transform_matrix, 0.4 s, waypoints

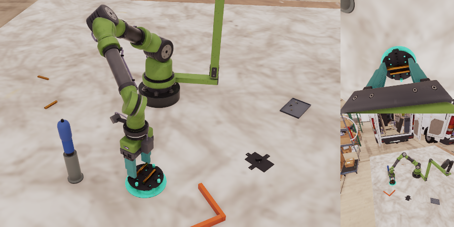R 464 15 58, 0 0 -100, -91 41 0, 60. Camera 1184 208 787, -80 -11 -59, -13 99 0
matrix: -0.409 -0.913 0.000 0.464 -0.913 0.409 -0.002 0.015 0.002 -0.001 -1.000 0.058; gripper: 0.060

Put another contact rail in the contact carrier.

matrix: -0.407 -0.914 0.001 0.464 -0.914 0.407 -0.002 0.015 0.001 -0.001 -1.000 0.053; gripper: 0.050
